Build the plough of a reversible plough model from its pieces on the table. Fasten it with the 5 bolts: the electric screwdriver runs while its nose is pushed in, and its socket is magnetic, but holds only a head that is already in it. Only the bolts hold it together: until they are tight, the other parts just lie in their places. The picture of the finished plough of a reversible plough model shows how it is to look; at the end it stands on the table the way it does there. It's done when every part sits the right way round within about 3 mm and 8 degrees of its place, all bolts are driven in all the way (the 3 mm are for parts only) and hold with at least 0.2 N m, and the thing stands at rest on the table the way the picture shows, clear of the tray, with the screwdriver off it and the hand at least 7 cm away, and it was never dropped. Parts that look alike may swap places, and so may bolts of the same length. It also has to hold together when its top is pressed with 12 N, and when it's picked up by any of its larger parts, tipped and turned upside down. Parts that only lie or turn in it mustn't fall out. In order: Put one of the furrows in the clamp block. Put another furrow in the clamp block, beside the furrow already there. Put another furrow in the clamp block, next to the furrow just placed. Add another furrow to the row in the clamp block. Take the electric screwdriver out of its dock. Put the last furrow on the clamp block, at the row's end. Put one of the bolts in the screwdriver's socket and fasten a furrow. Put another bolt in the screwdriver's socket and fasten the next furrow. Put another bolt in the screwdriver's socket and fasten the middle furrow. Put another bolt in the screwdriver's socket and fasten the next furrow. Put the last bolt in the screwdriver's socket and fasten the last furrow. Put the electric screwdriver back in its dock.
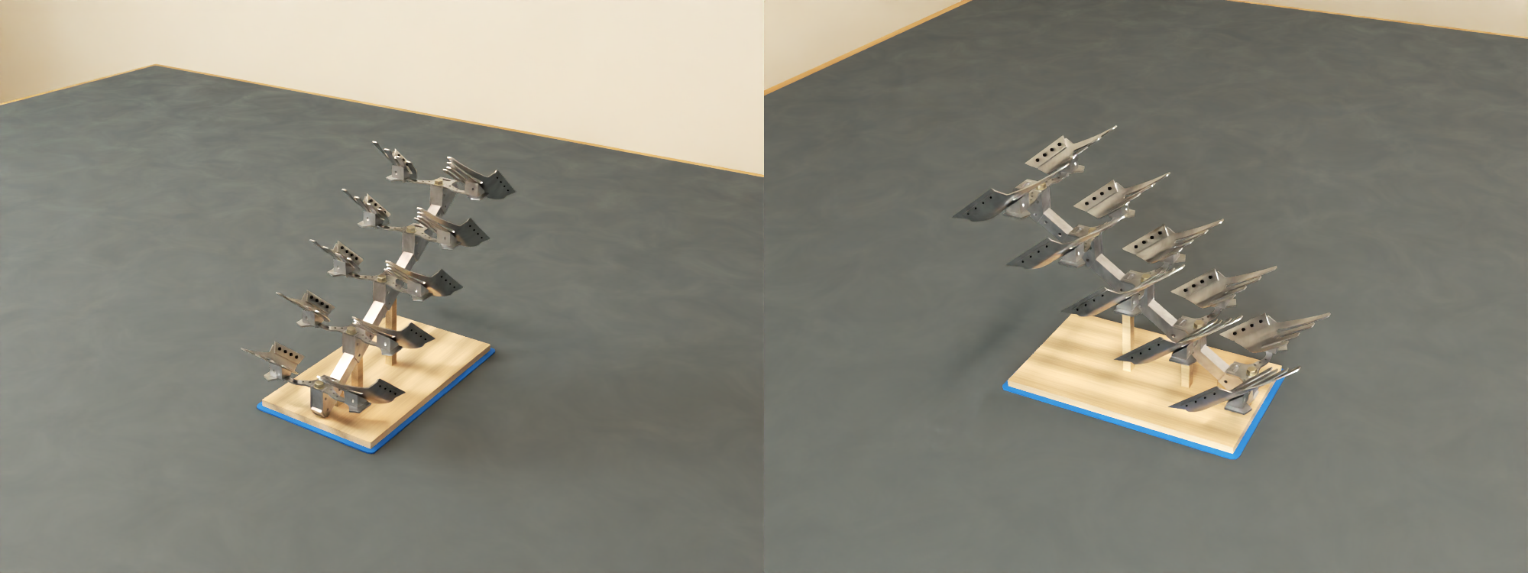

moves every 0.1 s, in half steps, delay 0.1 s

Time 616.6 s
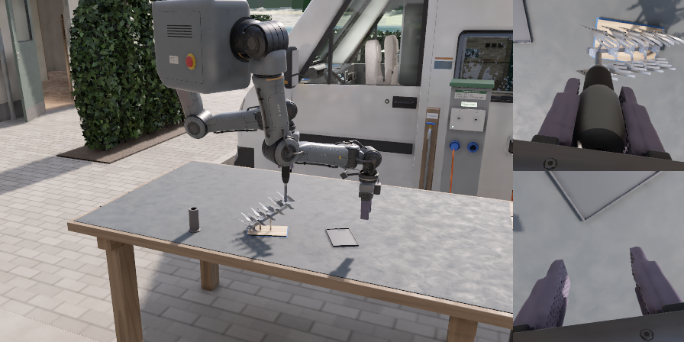C518 R595677650499600499532501595060e516603613 L524638678500600501401500515037e441601702

L500506500
L499510503
L499510503
L498510501
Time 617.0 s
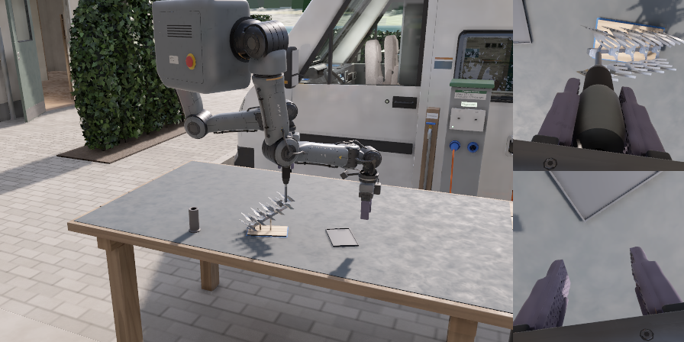C518 R595677650499600499532501595060e516603613 L524639678499600500401499515037e441602701

hold
L500508500
L500508500
hold
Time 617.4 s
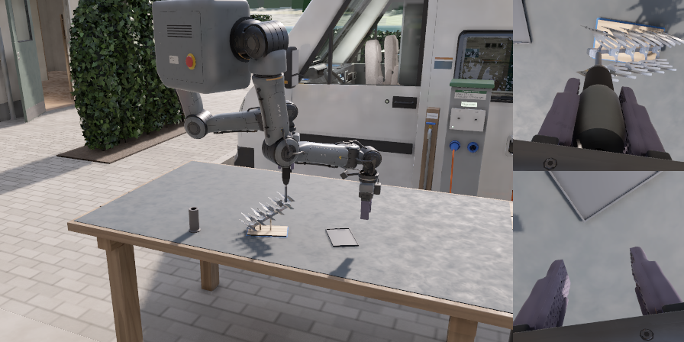C518 R595677650499600499532501595060e516603613 L524639678499600501401499515037e441601701

hold
L498510501
L500508500
L500508500
